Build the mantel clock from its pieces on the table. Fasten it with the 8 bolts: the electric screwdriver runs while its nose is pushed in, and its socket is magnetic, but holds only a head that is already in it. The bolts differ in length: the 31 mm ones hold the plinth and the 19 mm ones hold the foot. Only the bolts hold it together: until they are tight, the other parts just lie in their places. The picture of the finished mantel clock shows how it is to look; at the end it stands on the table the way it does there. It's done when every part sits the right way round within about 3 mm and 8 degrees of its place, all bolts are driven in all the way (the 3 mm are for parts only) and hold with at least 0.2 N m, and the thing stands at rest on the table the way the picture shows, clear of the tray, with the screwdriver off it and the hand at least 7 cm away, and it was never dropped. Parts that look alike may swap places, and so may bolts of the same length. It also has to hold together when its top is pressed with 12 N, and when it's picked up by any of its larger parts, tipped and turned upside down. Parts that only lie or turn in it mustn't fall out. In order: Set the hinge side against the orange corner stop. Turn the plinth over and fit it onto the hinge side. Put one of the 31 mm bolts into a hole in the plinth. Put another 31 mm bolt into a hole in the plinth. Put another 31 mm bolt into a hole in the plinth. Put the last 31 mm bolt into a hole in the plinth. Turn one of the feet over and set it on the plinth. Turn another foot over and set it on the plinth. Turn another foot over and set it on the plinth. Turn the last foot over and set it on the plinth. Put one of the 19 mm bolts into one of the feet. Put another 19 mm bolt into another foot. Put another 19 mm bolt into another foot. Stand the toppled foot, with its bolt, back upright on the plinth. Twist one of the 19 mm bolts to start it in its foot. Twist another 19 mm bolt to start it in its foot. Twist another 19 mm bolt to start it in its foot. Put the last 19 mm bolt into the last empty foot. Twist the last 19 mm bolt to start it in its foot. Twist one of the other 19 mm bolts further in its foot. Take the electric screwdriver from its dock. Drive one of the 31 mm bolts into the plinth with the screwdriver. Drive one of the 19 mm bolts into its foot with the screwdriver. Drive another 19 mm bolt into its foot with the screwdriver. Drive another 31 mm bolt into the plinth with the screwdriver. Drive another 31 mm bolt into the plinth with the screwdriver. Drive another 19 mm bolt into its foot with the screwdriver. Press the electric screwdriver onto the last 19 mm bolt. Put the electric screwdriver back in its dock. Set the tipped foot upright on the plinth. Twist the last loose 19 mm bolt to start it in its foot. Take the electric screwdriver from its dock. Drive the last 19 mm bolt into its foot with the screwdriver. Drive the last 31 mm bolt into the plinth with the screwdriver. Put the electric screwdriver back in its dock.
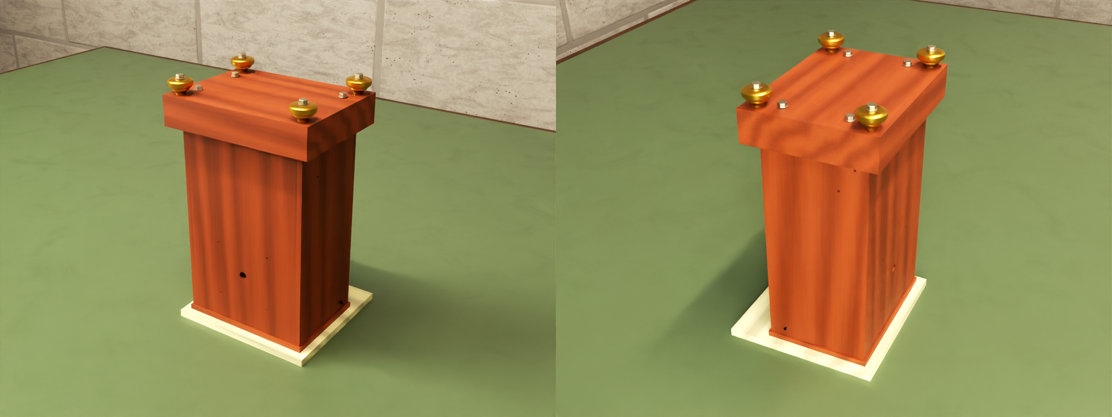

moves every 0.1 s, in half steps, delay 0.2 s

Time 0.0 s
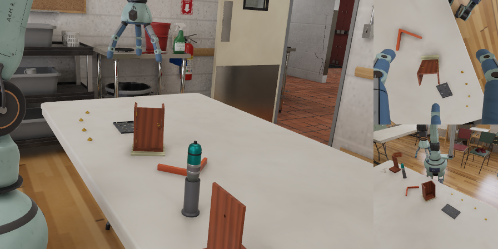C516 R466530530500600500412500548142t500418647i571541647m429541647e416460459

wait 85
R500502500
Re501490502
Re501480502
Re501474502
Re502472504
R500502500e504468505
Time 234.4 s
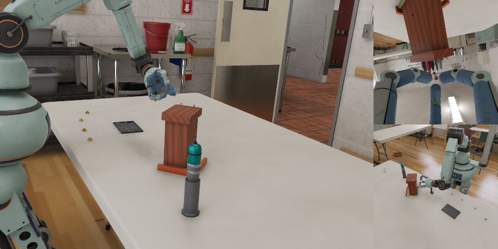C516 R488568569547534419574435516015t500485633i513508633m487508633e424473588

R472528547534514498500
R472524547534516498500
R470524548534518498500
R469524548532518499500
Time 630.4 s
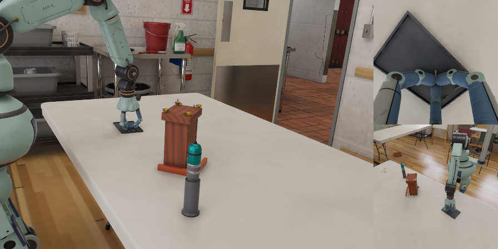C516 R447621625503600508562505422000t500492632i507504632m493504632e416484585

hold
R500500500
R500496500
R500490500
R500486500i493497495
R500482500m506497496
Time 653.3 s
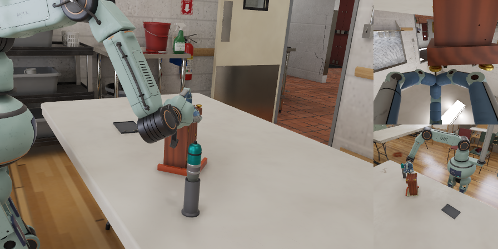C516 R509565520532502595420447528001t500492632i507505632m493504632e442494485

R500502500
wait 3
R500502500
hold
hold
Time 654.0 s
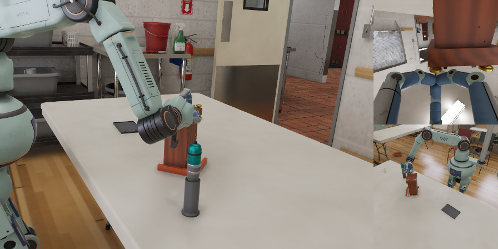C516 R509565520532502595420447528001t500492632i507505632m493504632e442495485

hold
R500502500
hold
R500502500
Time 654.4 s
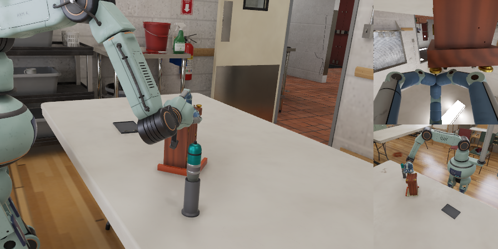C516 R509566520532502595420447528001t500492632i507505632m493504632e442495485

R500502500
R500504500
Rt500501500i499500500m501500500
Rt500499500i501500500m499500500
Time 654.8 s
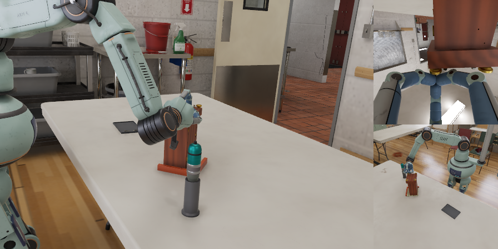C516 R509566520532502595420447528001t500492632i507505632m493504632e442496485

Rt500497500i503502500m497502500
hold
Rt500497500i502501500m498501500
Rt500495500i504502500m496502501
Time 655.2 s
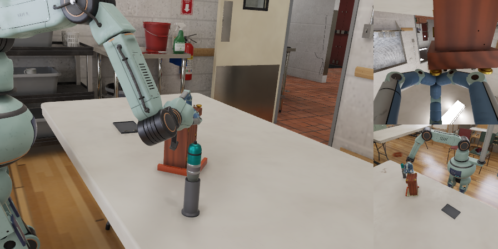C516 R509566520532502595420447528004t500490633i508505632m491505631e442496485

hold
hold
hold
hold
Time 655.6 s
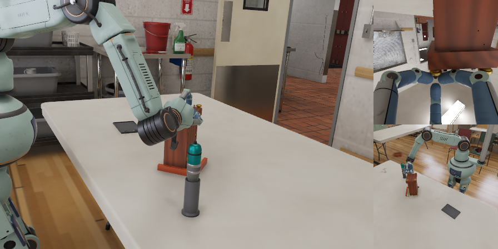C516 R509566520532502595420447528013t500485633i512507632m488507632e442496485

R500498500
R500496500
R500496500
R499496498
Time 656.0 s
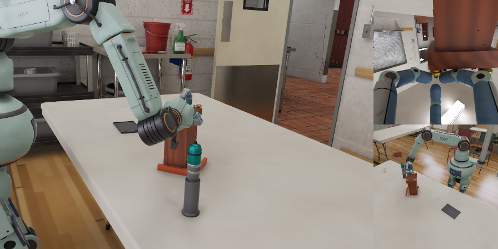C516 R509566520532502595420447528014t500485632i513508632m487507633e442495485

R498492496
R499490494
R499492494
R497492493
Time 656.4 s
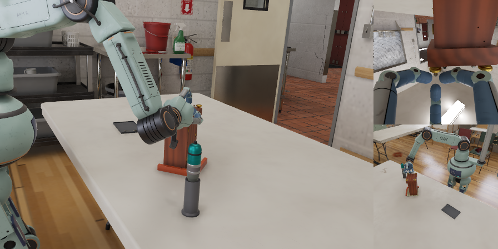C516 R508565520532502595420447528014t500485632i513508632m487507633e441494485

R497492493
R497492493
R498494494
R500496496
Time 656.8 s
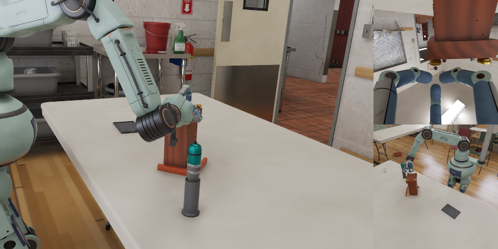C516 R508563518532502595420447528014t500485632i513508632m487507633e441493484

hold
R500500500
hold
hold
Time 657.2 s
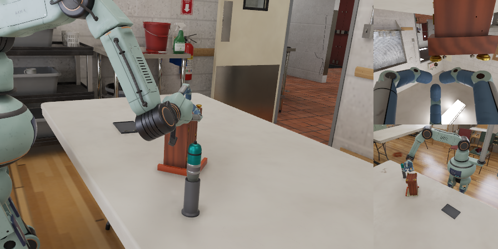C516 R508562518532502595420447528014t500485632i513508632m487507633e440492484

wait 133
R499500498
R491490495498498501500
R482478493494496502500
R472474512487488501500
R465476541478482501500
R464478559474478500500
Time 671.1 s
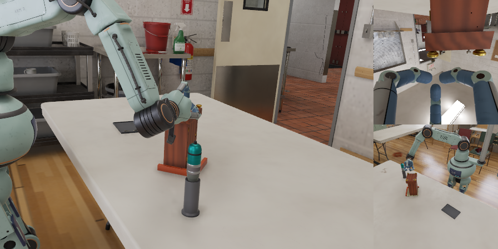C516 R505559517530505595420447528014t500485632i513508632m487507633e439487484

R464478563473476498500
R463478562472476497500
R464480559472474495500
R467480555473474492500
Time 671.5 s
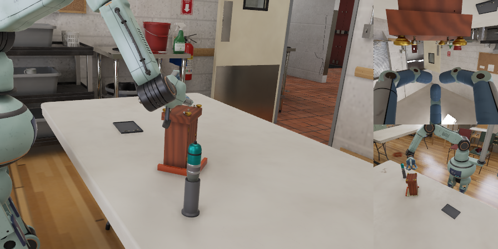C516 R497555530514523596415453524014t500485632i513508632m487507633e435472494

R469478555474474490500
R470478557476474489500
R468480557476474489500
R469484555477474488500
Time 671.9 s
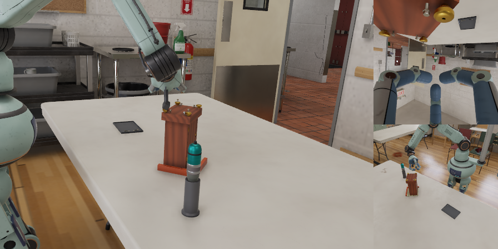C516 R489551542498542591408463516014t500485632i513508632m487507633e430461505

R471488554477472486500
R472492551478472485500
R472496551478472485500
R471504549479472487500
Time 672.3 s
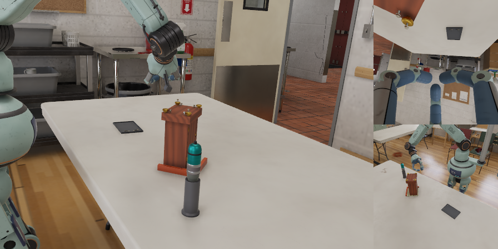C516 R482548554486558580403474502014t500485632i513508632m487507633e425454515

R472510547481472486500
R473518544481472486500
R474522542482472488500
R474530542482472488500
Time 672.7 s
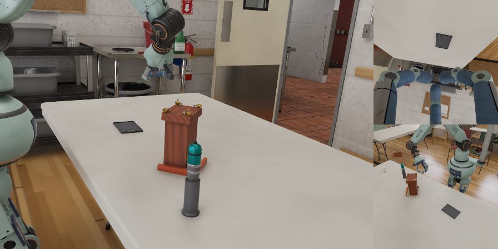C516 R475550564477571566403484484014t500485632i513508632m487507633e421450524

R474538542482470488500
R476544541483470490500
R477548543483470490500
R476548541484468487500
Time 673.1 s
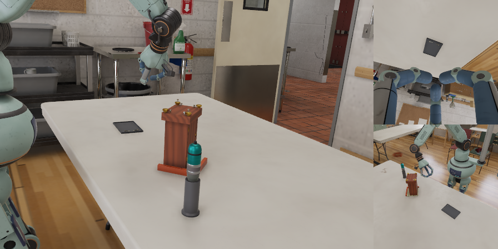C516 R469558573471582550407489465014t500485632i513508632m487507633e421451533

R477548538486468487500
R475548539486468488500
R475546539486468488500
R475546537488468488500
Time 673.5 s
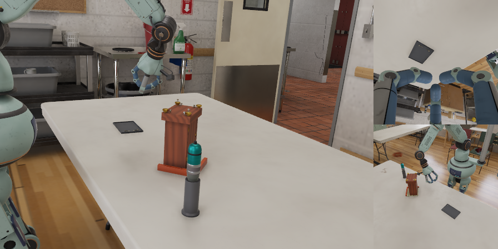C516 R464569581469589532417491444014t500485632i513508632m487507633e422455543

R475546537490468487500
R475546537491468489500
R477546538491468489500
R478548540490466487500
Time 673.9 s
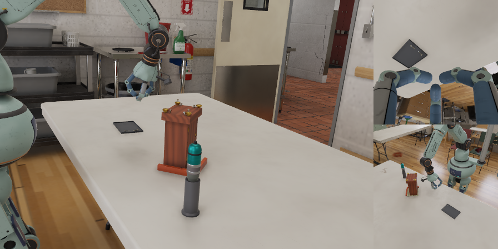C516 R458580589471594516433492426014t500485632i513508632m487507633e422459553

R476548541493466488500
R475548539494466487500
R479548537494466487500
R477548538495466489500
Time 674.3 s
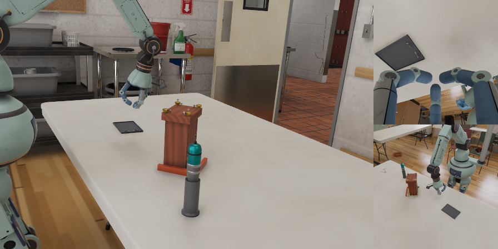C516 R454590598477597503454491412014t500485632i513508632m487507633e420465564

R477548538495466489500
R478546535497468488500
R477546534498468490500
R479544531499472492500
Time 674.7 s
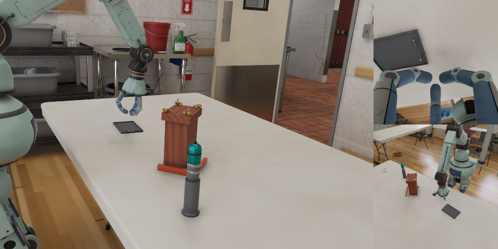C516 R449601606485599494478491403014t500485632i513508632m487507633e418472574

R482542525499476492500
R488540514499484494500
R495536504
R500522500
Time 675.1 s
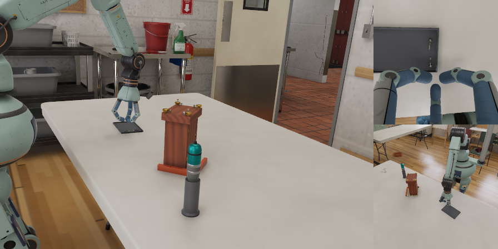C516 R445611612493599490497490401014t500485632i513508632m487507633e416478581

hold
hold
hold
hold
